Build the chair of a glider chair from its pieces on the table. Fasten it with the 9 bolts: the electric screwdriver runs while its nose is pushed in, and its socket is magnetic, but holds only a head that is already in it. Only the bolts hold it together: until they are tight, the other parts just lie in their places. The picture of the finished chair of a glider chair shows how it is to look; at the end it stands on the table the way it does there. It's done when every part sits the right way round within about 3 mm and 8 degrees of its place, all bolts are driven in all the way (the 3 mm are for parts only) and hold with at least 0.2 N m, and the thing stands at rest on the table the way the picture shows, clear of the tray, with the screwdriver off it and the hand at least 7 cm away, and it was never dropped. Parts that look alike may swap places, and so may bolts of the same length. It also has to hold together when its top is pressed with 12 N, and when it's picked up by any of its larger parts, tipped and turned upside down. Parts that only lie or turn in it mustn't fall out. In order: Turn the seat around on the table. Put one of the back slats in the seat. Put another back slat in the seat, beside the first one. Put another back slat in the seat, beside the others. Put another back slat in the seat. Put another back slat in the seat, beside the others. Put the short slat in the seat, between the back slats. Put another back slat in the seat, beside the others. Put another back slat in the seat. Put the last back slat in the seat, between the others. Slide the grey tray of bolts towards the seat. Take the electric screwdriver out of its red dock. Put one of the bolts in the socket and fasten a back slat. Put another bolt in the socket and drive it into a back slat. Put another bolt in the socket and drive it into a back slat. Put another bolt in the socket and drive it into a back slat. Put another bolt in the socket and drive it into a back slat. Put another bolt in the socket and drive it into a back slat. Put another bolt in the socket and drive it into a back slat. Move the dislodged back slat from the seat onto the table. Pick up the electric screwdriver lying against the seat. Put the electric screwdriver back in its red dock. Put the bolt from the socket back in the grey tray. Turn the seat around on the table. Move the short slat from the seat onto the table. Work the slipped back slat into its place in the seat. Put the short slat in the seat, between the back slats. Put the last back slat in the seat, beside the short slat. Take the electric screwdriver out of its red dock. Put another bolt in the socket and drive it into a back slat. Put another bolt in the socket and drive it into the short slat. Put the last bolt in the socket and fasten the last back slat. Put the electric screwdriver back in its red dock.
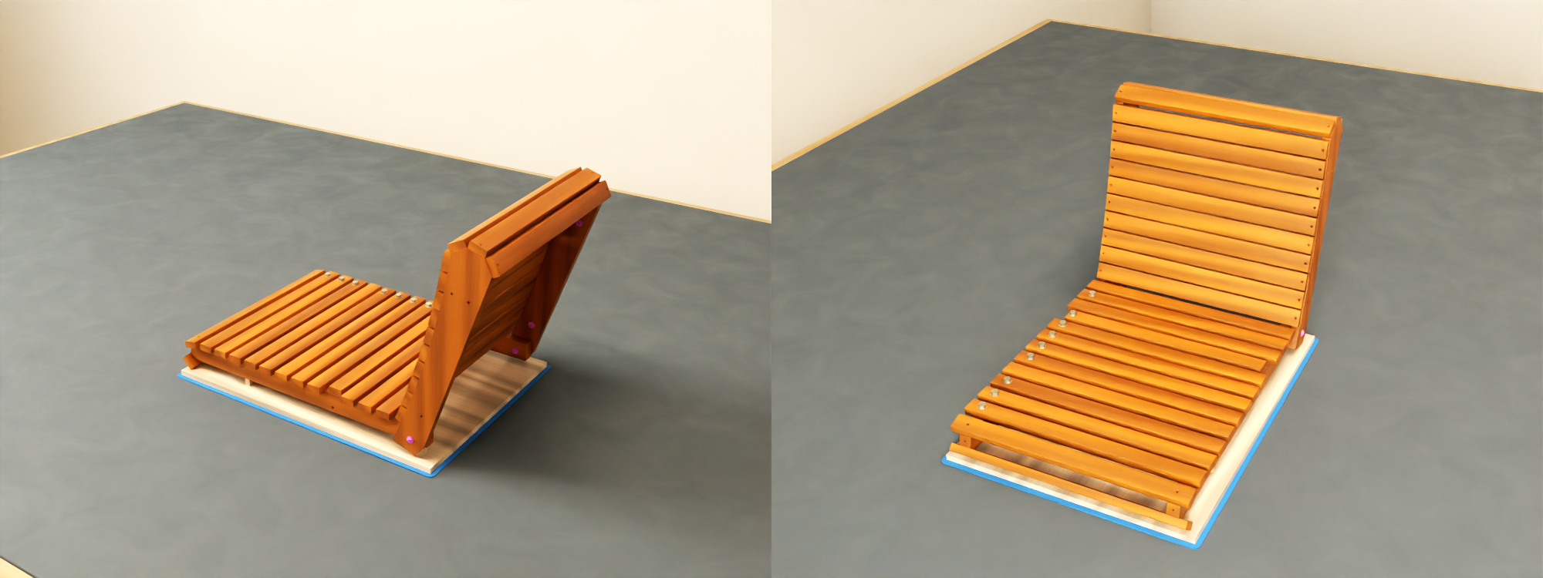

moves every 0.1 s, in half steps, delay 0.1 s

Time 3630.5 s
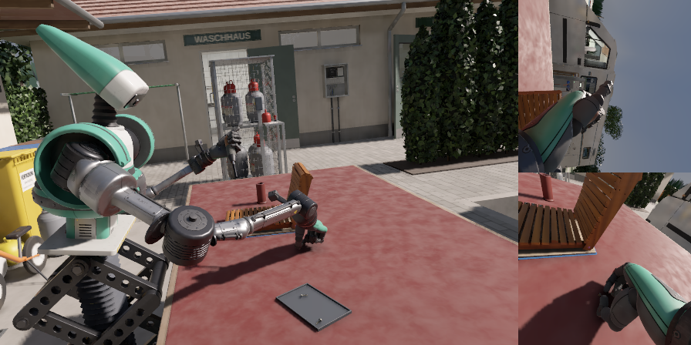C513 R525620500475595519561500580000t517536606i518559607m506543574r490540566l479539559e460569417 L474535589537426444409482463000t567405579i522452581m505455579r488458578l470450579e360597577

R501506498
R500504500
R500504500
R498504499
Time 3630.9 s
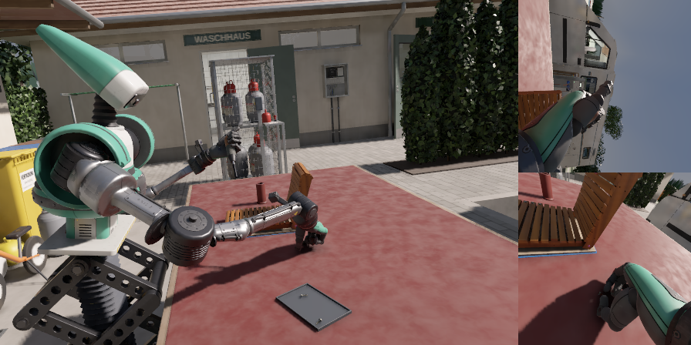C513 R525622500475595519561500579000t517536606i518559607m506543574r490540566l479539559e460570417 L474535589537426444409482463000t567405579i522452581m505455579r488458578l470450579e360597577

R500504500
hold
R500500500
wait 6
Rt500500501
R500502500
Rt500501500i500499500
R499504502t500504499i500497499m500500498r500500498l500500499
Rt500506497i501495498m500500497r500500497l501500497
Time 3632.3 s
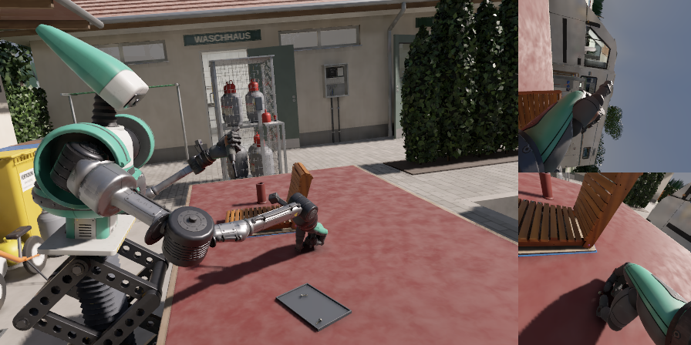C513 R525622500476595519561500580000t518536606i518558607m506543574r490540566l479539559e460570417 L473535589537426444409482463000t567405579i522452581m505455579r488458578l470450579e360597577

Rt500506497i501495497m500500497
Rm500500497r500500497
Ri500497499m500500497r500500497l500500497
R498500499m500500497
